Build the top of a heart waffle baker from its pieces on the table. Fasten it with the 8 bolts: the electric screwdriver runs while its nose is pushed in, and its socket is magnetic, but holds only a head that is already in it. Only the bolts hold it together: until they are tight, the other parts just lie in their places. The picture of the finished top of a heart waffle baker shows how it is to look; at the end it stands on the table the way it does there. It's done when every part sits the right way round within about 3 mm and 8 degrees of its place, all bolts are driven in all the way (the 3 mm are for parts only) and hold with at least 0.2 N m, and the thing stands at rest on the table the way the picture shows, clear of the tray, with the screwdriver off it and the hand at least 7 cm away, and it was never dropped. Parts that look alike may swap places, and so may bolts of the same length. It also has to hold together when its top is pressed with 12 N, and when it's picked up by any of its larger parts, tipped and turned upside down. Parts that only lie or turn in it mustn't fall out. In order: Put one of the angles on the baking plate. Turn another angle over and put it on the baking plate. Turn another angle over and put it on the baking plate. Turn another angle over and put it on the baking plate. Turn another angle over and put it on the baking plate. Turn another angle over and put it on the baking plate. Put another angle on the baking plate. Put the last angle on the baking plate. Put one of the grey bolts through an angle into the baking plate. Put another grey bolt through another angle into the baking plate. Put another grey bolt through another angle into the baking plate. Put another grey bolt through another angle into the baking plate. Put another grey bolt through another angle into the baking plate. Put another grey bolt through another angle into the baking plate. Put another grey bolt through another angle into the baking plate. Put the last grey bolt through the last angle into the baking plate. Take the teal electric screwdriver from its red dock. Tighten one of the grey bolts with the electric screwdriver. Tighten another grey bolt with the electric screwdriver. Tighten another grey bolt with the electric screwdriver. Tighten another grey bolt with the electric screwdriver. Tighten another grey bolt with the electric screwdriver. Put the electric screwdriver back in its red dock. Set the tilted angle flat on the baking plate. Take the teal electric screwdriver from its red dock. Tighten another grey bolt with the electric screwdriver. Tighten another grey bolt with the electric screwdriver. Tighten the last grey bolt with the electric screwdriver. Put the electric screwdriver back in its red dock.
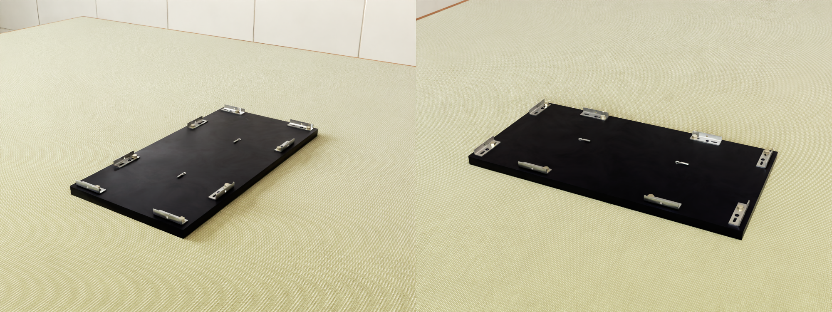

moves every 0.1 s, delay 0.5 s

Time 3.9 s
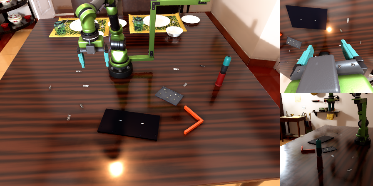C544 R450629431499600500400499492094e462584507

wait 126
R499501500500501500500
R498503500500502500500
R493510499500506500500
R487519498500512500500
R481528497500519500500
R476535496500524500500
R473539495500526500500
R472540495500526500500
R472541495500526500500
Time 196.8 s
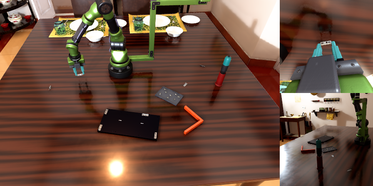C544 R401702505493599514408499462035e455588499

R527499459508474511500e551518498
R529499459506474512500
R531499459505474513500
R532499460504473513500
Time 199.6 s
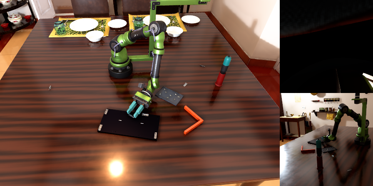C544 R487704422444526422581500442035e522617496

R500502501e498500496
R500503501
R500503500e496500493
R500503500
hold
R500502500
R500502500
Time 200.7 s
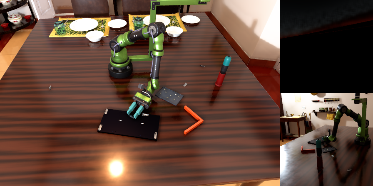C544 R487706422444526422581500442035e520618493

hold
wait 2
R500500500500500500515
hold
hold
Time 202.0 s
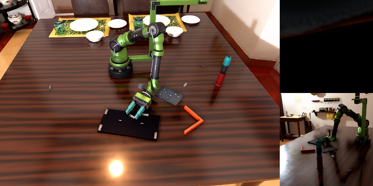C544 R487706422444526422581500442050e520618493

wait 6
R500497500
R500494500500500500504
R500489500502500498500
R500486500506500496500
R500492500513500491500
R500500500519500486500
R500505501524500483500
R500507502527500481500
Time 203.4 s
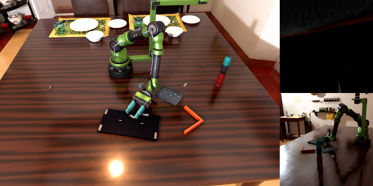C544 R487705422444527422581500442050e520617493

R501506502527500481500
R502505503525500481500
R503504503524500482500
R503503503525500482500
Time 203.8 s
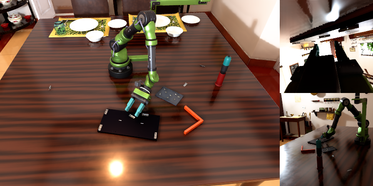C544 R487702422449547428581500442054e507604494

R503503504524500483500
R502503504523499484500
R502502503519499486500
R501501501512500491500
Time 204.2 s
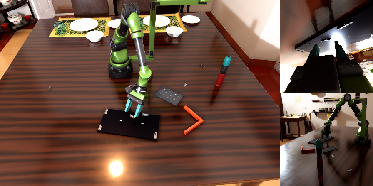C544 R487704423467583455581500441054e487594492

R500500499506500496500
R498501498
R498501497
R498500498
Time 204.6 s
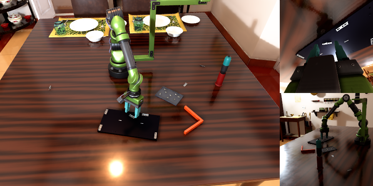C544 R488705424491599488581500441054e470596483

R498500498
R498500498
R498500498
R499500498
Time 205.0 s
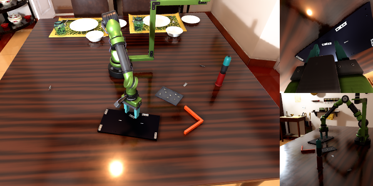C544 R488706424500600500581500442054e465599480

R499500499
R499501500
R499502500
hold
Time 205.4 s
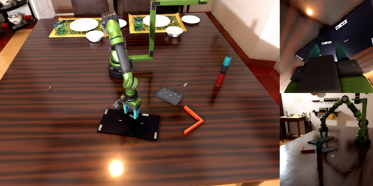C544 R487706423499600500581500442054e464599479

hold
hold
hold
hold
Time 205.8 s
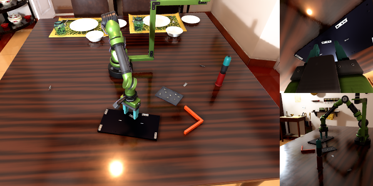C544 R487706423499600500581500442054e464599479

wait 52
R500500500500500500492
R501501500
R501503501
R502505502
R502505502
R502505502500501499500
R501505501
R500504500500500500500
R500503500
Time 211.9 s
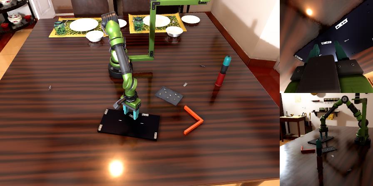C544 R487706423499600500581500442054e464600478

R500503500
hold
R500502500
R500503500
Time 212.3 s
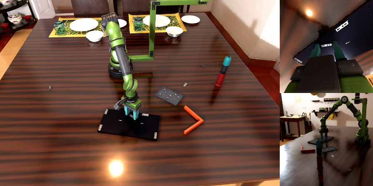C544 R488709424500600500581500441046e464600478

hold
R500500500
hold
hold
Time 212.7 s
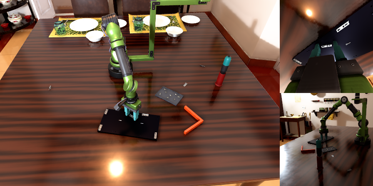C544 R488710423500600500581500441046e465601477

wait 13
R500500500500500500476
hold
hold
hold
hold
hold
hold
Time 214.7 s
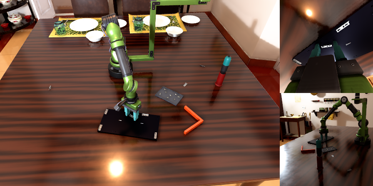C544 R488710423500600500581500441046e465601477

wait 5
R500499500
R500496500
R502491500500501500500
R505484499500504500500
R511483499500510500500
R520487498500518500500
R529493498500525500500
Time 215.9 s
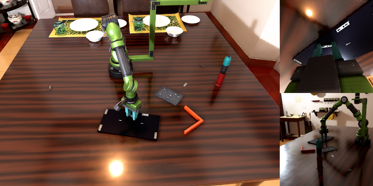C544 R488710424500600500581500441035e465601477

R535497497500531500500
R538499496500535500500
R540500496500536500500
R539501495500535500500
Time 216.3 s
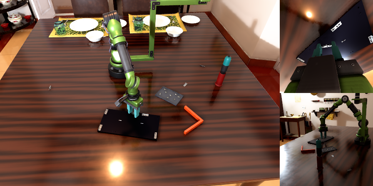C544 R491704423500600500573500432035e466599480

R535503495500532500500
R528506497500526500500
R519511499499518500500
R511513500499510500500
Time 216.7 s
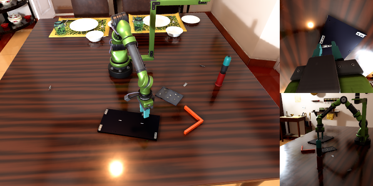C544 R507702422500600500533500405035e476600479

R505509500
R500505500
R499502500500500499500
hold
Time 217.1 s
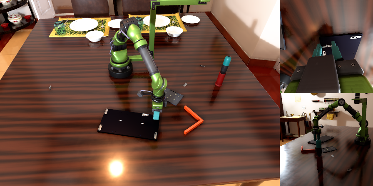C544 R521704420499600500489500401035e486605477

R500500500500500500500
R500500500
hold
hold
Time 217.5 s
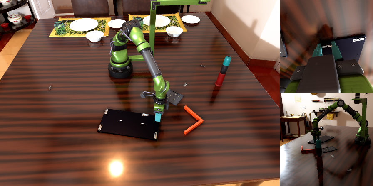C544 R523708420499600499483499401035e489608476

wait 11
R500502500
R500504500
R500504500
R500503500
R500503500
R500503500
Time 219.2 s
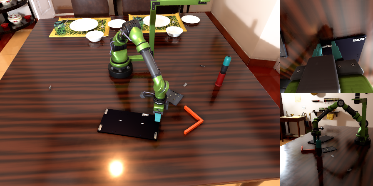C544 R523708420500600499483499401035e489608475

R500502500
R500502500
R500502500500501500500
hold
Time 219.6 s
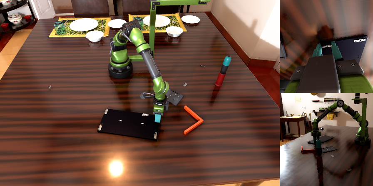C544 R523710420500600499483499401035e489608475

hold
hold
hold
R500501500
hold
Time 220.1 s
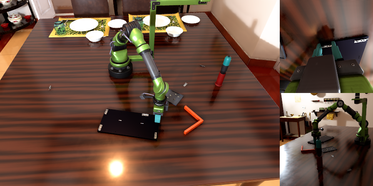C544 R523710420500600500483500402035e489609475

hold
hold
R500502500
hold
hold
hold
hold
Re497501497
R500502500500500500514
R500502500500500500510
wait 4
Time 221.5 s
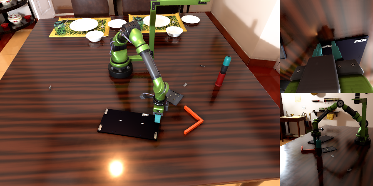C544 R523710420500600500482500402035e489609474

hold
hold
hold
hold
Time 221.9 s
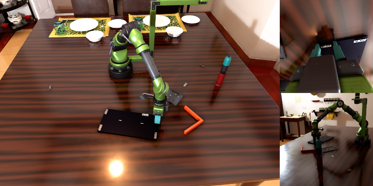C544 R523710420500600499482499402045e488609474

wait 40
R500501502
R500498502
R499492501500500500521
R496484501500502500500
R488482504500506500500
R477486509500511500500
R466492514500516499500
R458496516500521499500
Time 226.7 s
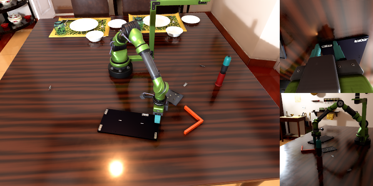C544 R523710420500600500482500402045e488609474

R454499518500523499500
R453500519500523499500
R452499518500523500500
R450499518499523500500
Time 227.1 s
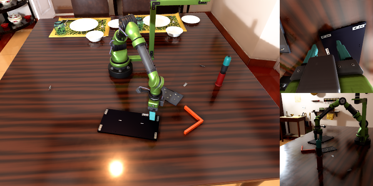C544 R515703423500600499470499405066e485603479

R451499518499523499500
R451500519500523499500
R451500519500523500500
R451499518499523500500
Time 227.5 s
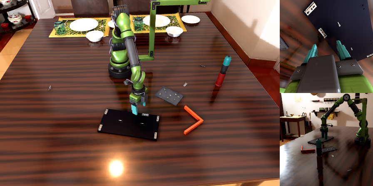C544 R495703431502600498439500421066e476595487

R450499517499523500500
R452500518500523500500
R453500519500523500500
R452500520499523500500
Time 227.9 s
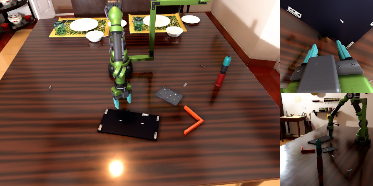C544 R473702440502600496415500447066e469589495

R451501520499523501500
R451501519500523501500
R451501520500523500500
R452501519499524500500
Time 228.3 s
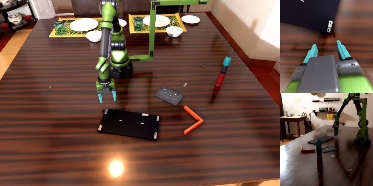C544 R454702447501600495403500476066e463587500

R452500518499523501500
R451500518499523501500
R451501519499523501500
R450500519500523501500
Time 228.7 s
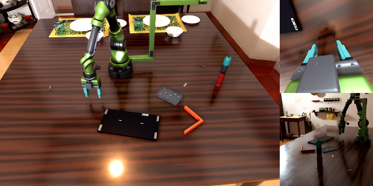C544 R429702457499600493401500517066e458586503

R450499519500523501500
R451499519499523502500
R452500519499523502500
R453501519500523501500
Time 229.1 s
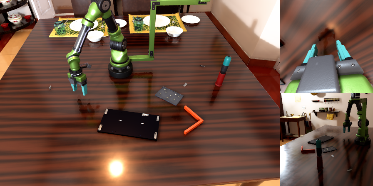C544 R407703465496600493414500551066e451587502

R454501519500523501500
R456500518499522502500
R461502515499519502500
R471506510500514501500
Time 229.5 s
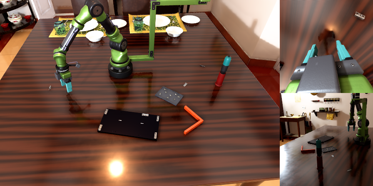C544 R388702473492600494434500575066e443591499

R481509506500508500500
R491509503500504501500
R497506501
hold
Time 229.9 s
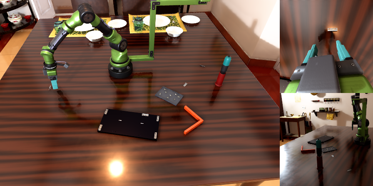C544 R365703482489599497468500595066e433597495

R500501500
hold
hold
hold
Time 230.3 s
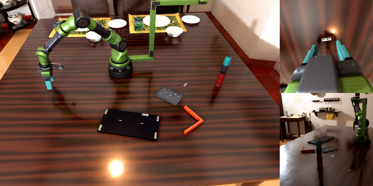C544 R358706484488599498479499598066e427602492

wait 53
R500500500500500500480
R499501500
R499503501
R499504501
R499505500
R499505500500501500500
R500504501
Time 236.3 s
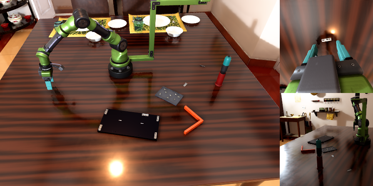C544 R358707485487599498479499598066e426602492

R500504501
R501505500
R500505500
R500504500
